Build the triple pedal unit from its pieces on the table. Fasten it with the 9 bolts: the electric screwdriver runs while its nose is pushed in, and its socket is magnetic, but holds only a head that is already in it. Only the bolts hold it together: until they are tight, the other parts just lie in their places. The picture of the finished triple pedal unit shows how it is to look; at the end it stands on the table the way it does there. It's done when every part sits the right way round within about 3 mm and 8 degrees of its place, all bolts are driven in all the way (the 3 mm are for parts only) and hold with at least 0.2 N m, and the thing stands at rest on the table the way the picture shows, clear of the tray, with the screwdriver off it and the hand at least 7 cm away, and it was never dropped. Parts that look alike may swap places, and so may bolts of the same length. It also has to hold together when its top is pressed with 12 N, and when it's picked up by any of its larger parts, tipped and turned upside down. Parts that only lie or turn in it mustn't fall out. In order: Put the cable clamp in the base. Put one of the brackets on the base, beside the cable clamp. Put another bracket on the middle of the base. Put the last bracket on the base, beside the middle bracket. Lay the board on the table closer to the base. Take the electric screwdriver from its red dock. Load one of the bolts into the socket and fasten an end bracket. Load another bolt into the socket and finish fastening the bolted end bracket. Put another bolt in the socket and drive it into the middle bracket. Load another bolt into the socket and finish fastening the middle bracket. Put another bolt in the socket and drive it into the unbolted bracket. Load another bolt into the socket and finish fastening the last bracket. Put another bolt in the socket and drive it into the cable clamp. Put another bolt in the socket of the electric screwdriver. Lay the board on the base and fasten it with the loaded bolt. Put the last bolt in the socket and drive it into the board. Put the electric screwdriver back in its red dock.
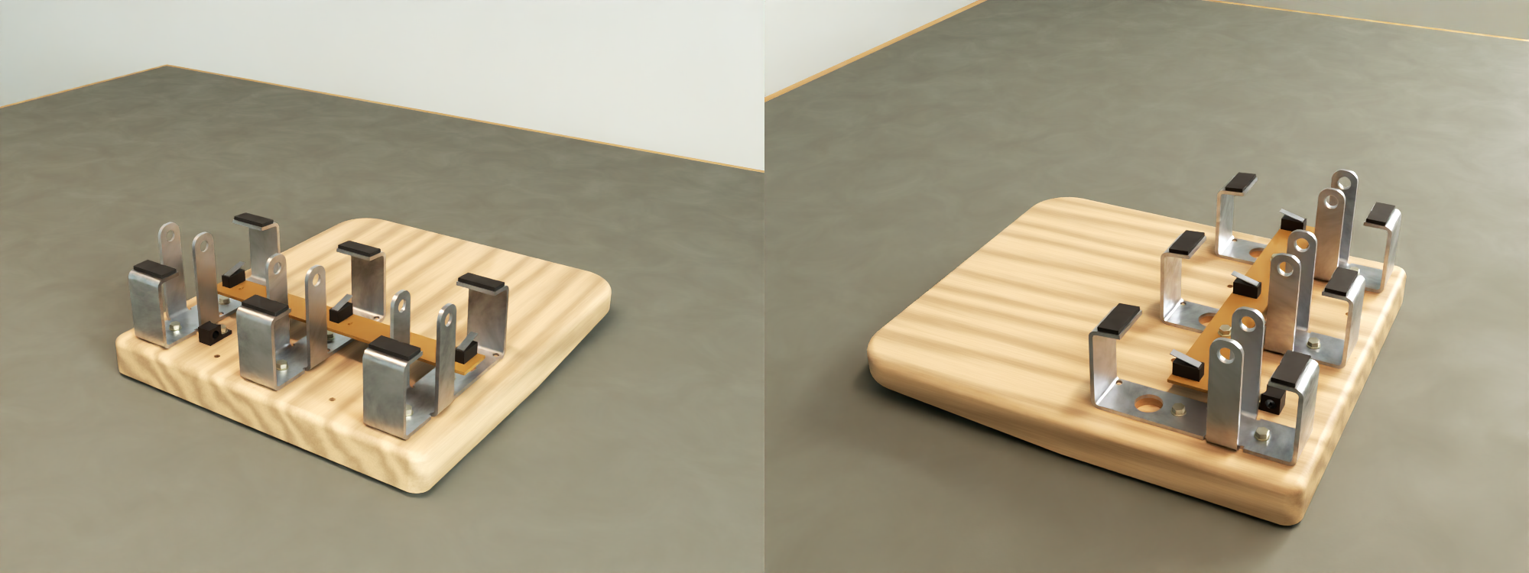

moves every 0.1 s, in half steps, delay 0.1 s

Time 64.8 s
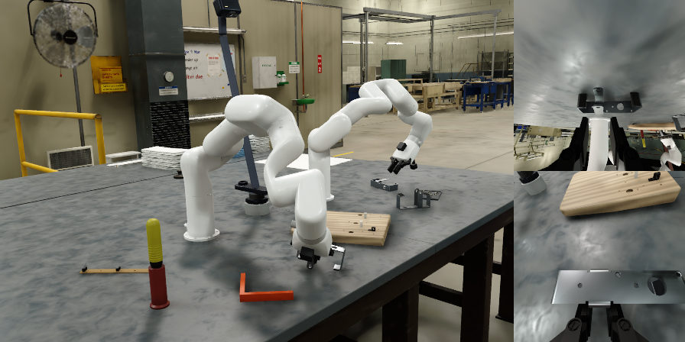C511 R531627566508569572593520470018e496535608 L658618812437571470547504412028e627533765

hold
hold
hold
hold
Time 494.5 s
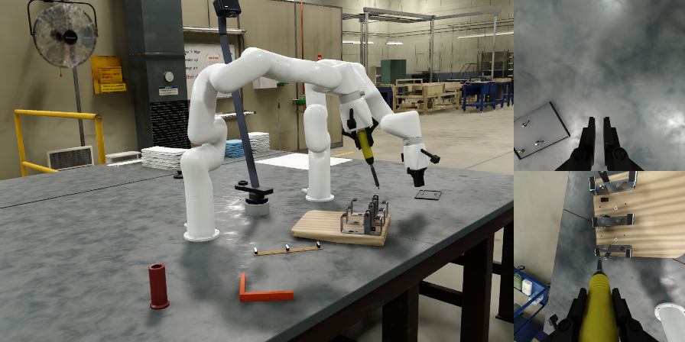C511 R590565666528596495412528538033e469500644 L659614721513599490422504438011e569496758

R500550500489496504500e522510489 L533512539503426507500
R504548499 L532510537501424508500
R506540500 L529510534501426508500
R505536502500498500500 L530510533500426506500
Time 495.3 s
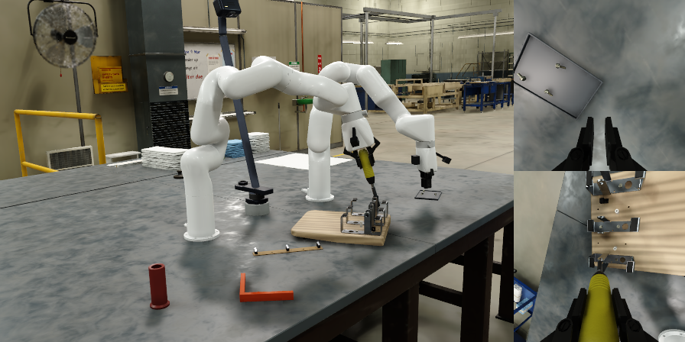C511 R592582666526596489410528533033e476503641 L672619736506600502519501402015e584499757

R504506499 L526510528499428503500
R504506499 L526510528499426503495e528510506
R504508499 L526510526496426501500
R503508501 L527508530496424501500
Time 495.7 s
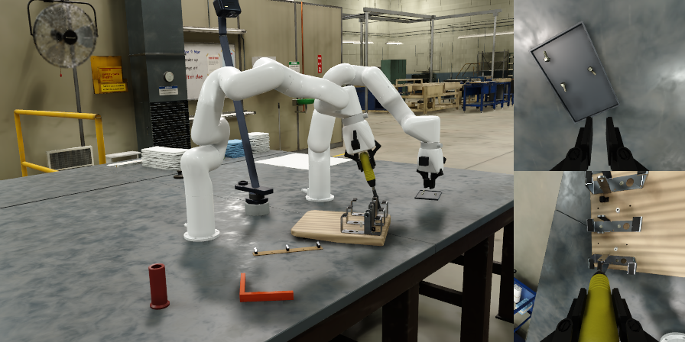C511 R592584665526596489410528533033e477504641 L676621741502600502561501421018e590501758

L526508528498428501500
L527508526498426501500
R500498500 L526508528498426501500
L527506526499428498500
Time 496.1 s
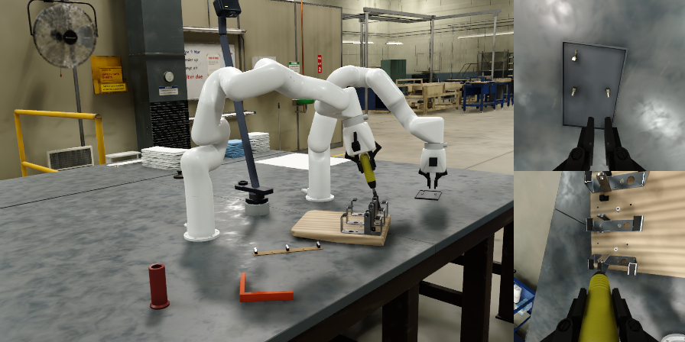C511 R593585665526596489410528533033e478504641 L682623748500600501594500465014e595503758

L525508525499430498500
L522510523500436500500
L517506517500452500500
L511504511500466500500
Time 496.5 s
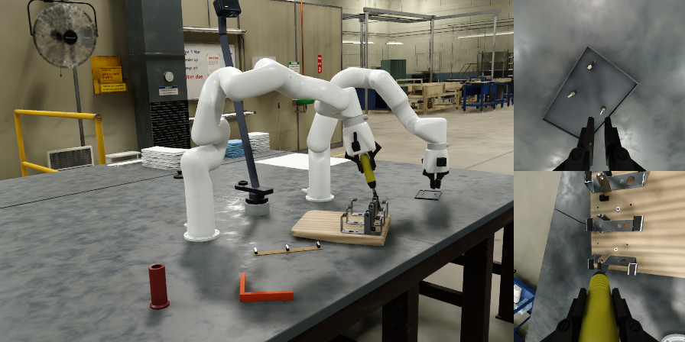C511 R593585665526596489410528533033e478504641 L688625753500600500598500519014e599506757

L505500507500482500500
L501500504
hold
hold
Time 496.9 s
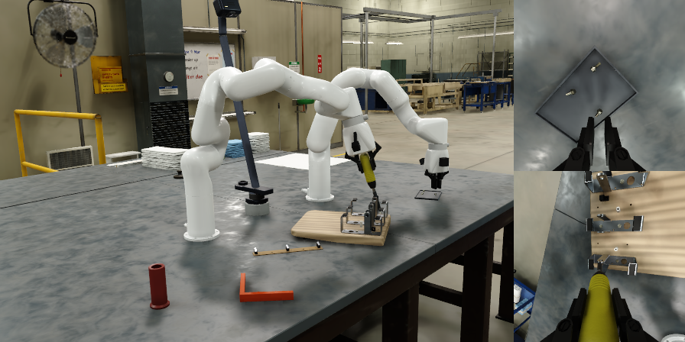C511 R593585665526596489410528533033e478504641 L689625754500600500595500530014e600506756

hold
hold
hold
hold
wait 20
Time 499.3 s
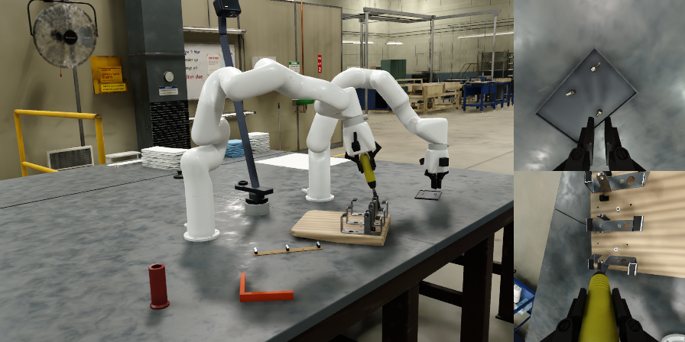C511 R593585665526596489410528533033e478504641 L688625754500600500595500530014e600506756

hold
hold
hold
hold
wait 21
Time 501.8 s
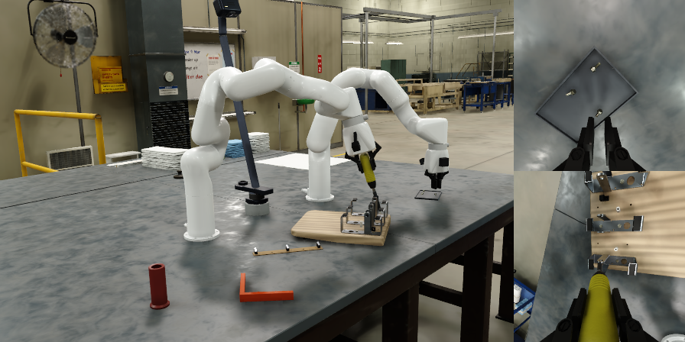C511 R593585665526596489410528533033e478504641 L688625754500600500595500530014e600506756

L500500500499510498500
L498500501497522499500
L498500501496538500500
L498500501493554499500
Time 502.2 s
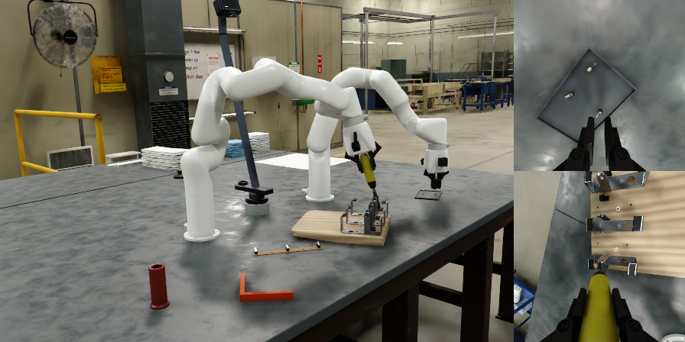C511 R593585665526596489410528533033e478504641 L688625754500600499598500520014e600506757

L497500499492566497500
L496500501491572495500
L498500501491574495500
L498500501491574495500
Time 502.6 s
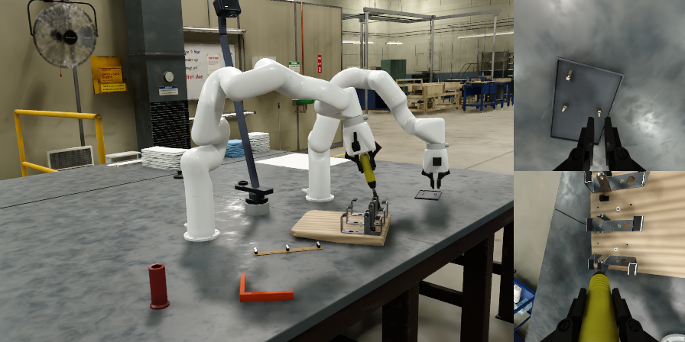C511 R593585665526596489410528533033e478504641 L688625754501600493596497472014e599506760

L498498501493574492500e497498525
L498498501492574490500
L499500503491574488500
L500500500492574486500
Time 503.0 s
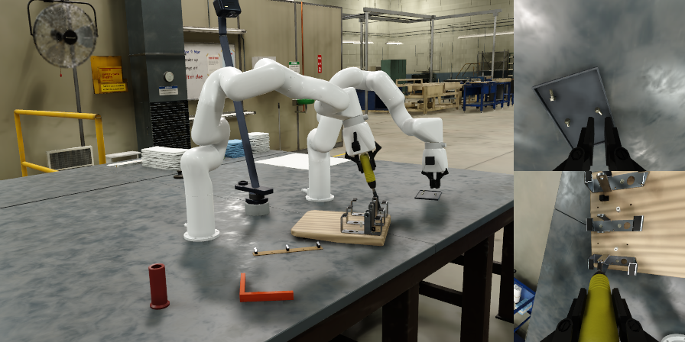C511 R593585665526596489410528533033e478504641 L687625755502599487567489427014e599505764

L499500503492572486500
L498498501494572485500
L500498504493572483500
L499500503495572483500
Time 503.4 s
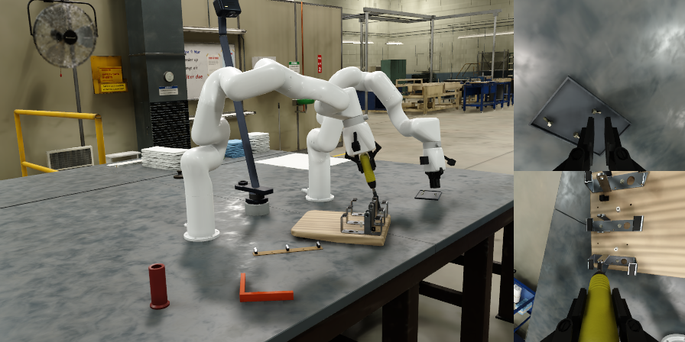C511 R593585665526596489410528533033e478504641 L687625755504598481519480404014e598505768

L501498504494570481500
L498500501496570480500
L500498504497572477500
L501498502497572477500
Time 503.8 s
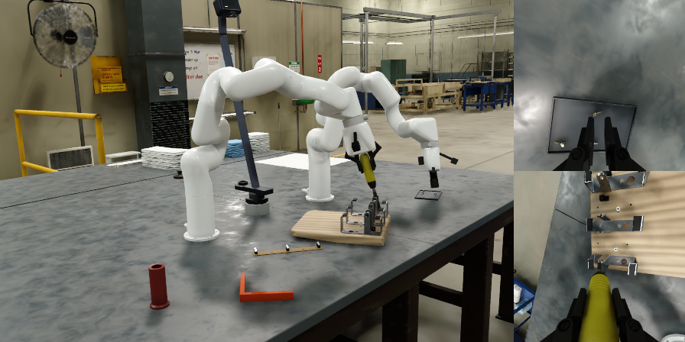C511 R593585665526596489410528533033e478504641 L687625756507597475465479409014e598505771

L502498506497570477500
L500500506499570477500e496504527
L501498502499566477500
L501498504499560477500
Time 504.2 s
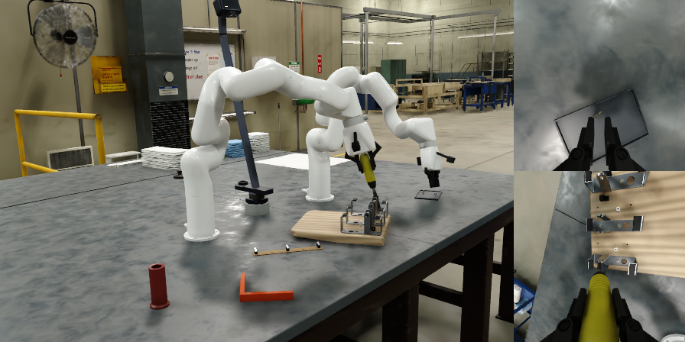C511 R593585665526596489410528533033e478504641 L687624756509595471422489439014e597505775

L501498502499548481500
L500500500499534487500
L500500500500518494500
hold
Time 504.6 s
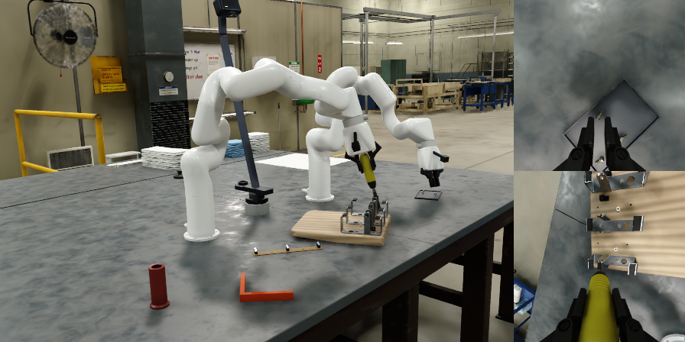C511 R593585665526596489410528533033e478504641 L688624757511594467406499467014e596506779

hold
L500500500500500500500
hold
hold
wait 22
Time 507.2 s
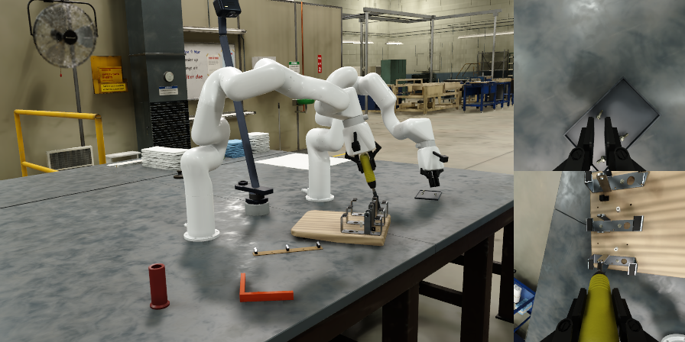C511 R593585665526596489410528533033e478504641 L688624757511594467405500467014e596506779

hold
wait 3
L502500499502492499500
L501500497504480500500
L500500496508466503500
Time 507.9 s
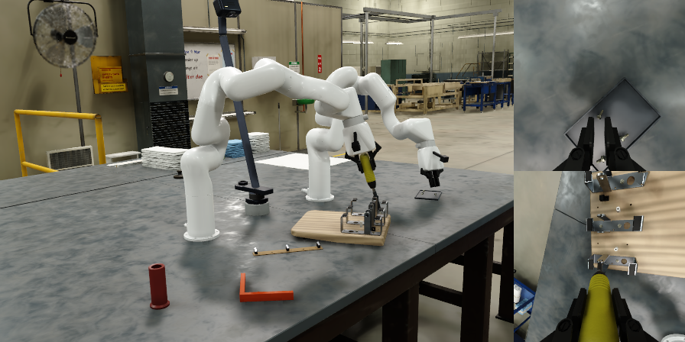C511 R593585665526596489410528533033e478504641 L688624757512594468407500464014e596506779

L501500497509452507500
L498502494512442508500
L500500494513436510500
L497498493511434511500
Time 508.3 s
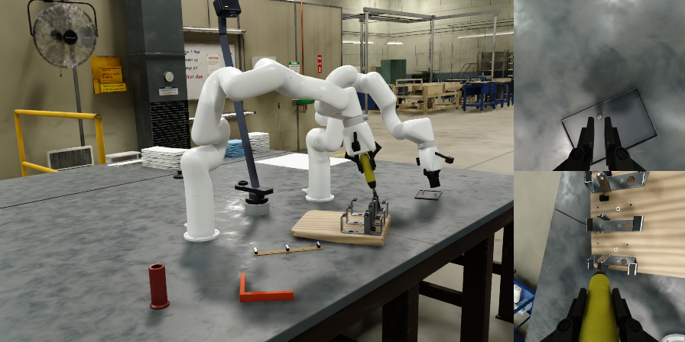C511 R593585665526596489410528533033e478504641 L688624756517597480426499433014e595504773

L499498496512430513500
L497500493510432513500
L499500492508432514500
L498500494504432516500
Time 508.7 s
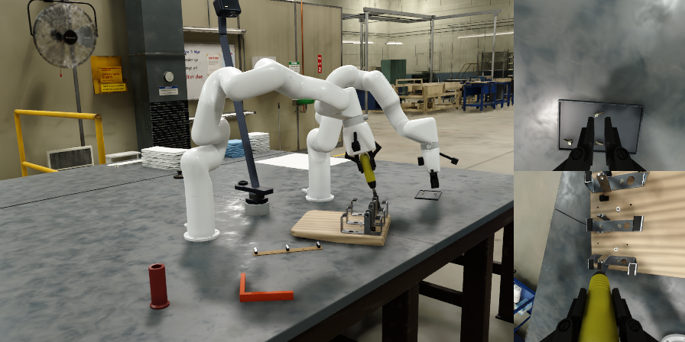C511 R593585665526596489410528533033e478504641 L687624755513599495467499405014e595503766

L499498492502434516503
L497500493500432517500
L498500490499430518497
L497502493496432517500
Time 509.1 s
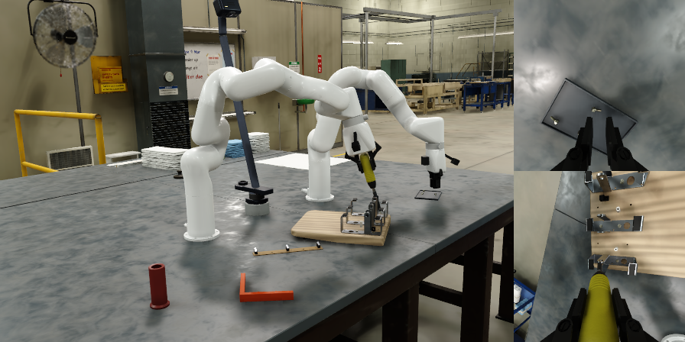C511 R593585665526596489410528533033e478504641 L687624753502600499517499401016e597505762

L499500492495432515500
L496502491493434514500
L500498489490434513500e511508506
L499500492490432513500
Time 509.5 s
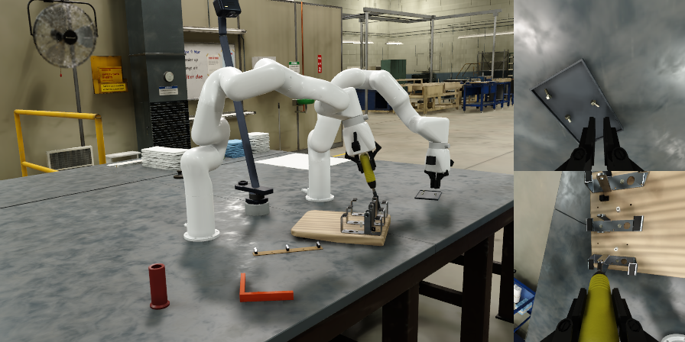C511 R593585665526596489410528533033e478504641 L686624751493600493562499422011e601506761

L498500490487434512500
L499500487487438510500
L500500494488442507500
L500500494491454504500
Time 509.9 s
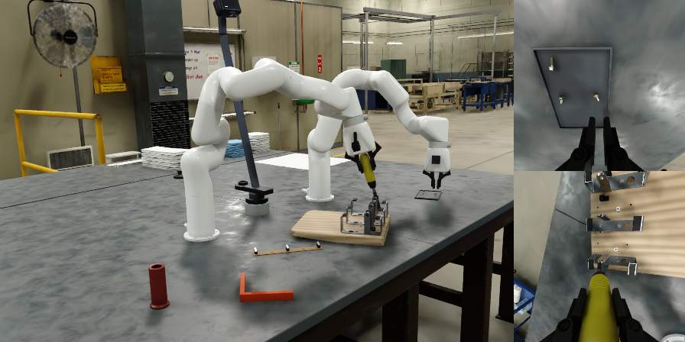C511 R593585665526596489410528533033e478504641 L686624749492598481591500459011e602507762

L500500496493468503500
L501500497496482501500
hold
hold
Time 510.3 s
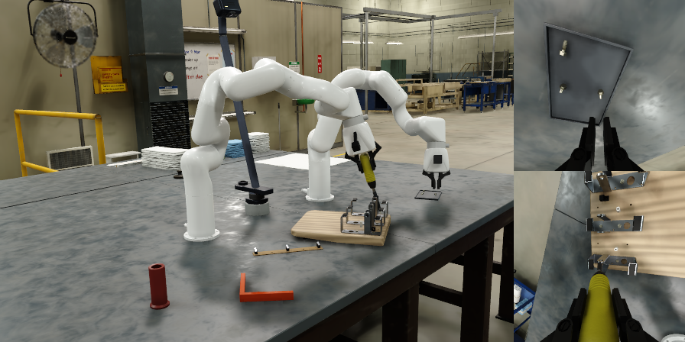C511 R593585665526596489410528533033e478504641 L686624748494597475598500478011e601507762

hold
hold
hold
hold
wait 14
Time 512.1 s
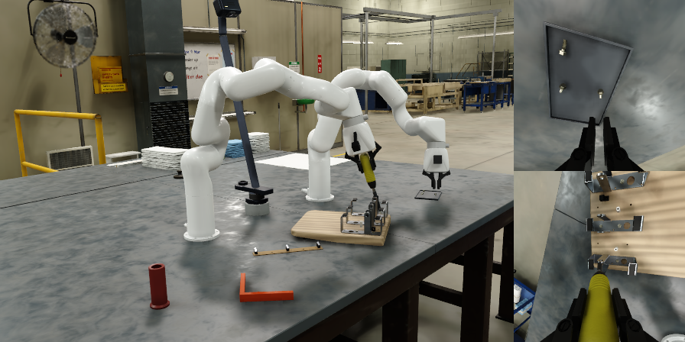C511 R593585665526596489410528533033e478504641 L686624748495597475598500478011e601507762

hold
hold
hold
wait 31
L498500501499510496500
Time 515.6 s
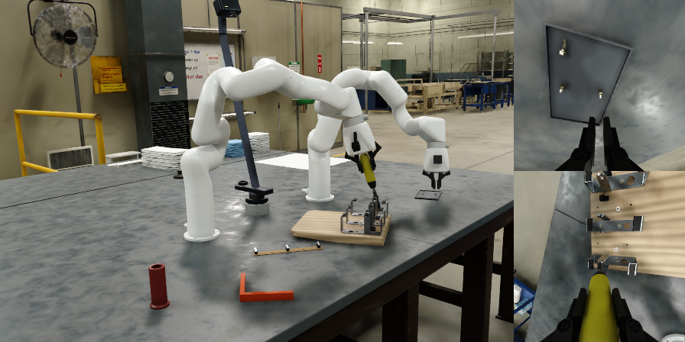C511 R593585665526596489410528533033e478504641 L686624748495597475598500478011e601507762

L499500503497524493500
L500500504495540487500
L501500504494554481500
L502500506496562478500
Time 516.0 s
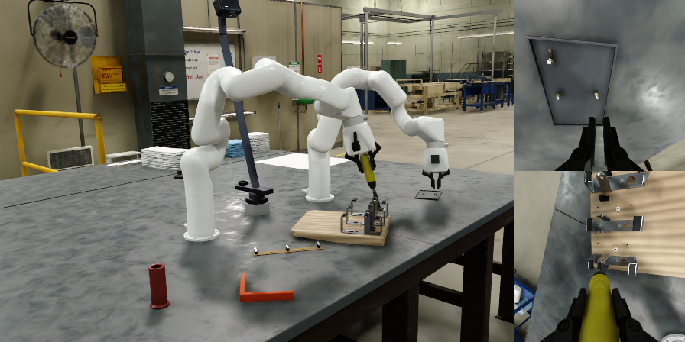C511 R593585665526596489410528533033e478504641 L686624748496596474593494463011e601506763

L502500506495566476500
L502500506495570476500
L501498508495570476500
L501498508496572474500
